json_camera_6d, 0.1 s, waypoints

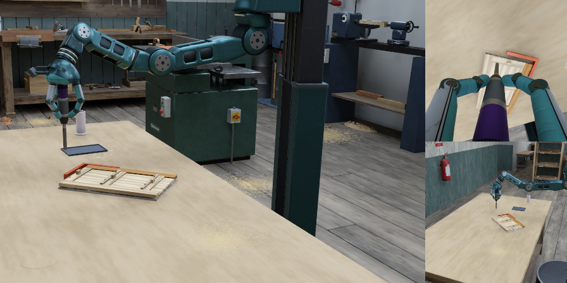R -445 -84 1709, -4 98 22, 53 -16 83, 23, tips 0 -20 151, 16 9 150, -17 10 150. Base. Camera 593, 3 -97 -26
{"arm": {"position": [-0.445, -0.084, 1.709], "rotation": [-0.846, -0.144, 0.513, 0.532, -0.165, 0.831], "gripper": 0.023, "thumb": [0.000, -0.020, 0.151], "index": [0.016, 0.009, 0.150], "middle": [-0.017, 0.010, 0.150]}, "base": [0.000, 0.000, 0.000]}

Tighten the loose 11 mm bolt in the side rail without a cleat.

{"arm": {"position": [-0.444, -0.083, 1.713], "rotation": [-0.851, -0.144, 0.505, 0.524, -0.169, 0.835], "gripper": 0.008, "thumb": [0.001, 0.004, 0.137], "index": [-0.005, -0.012, 0.133], "middle": [-0.002, -0.010, 0.138]}, "base": [0.000, 0.000, 0.001]}
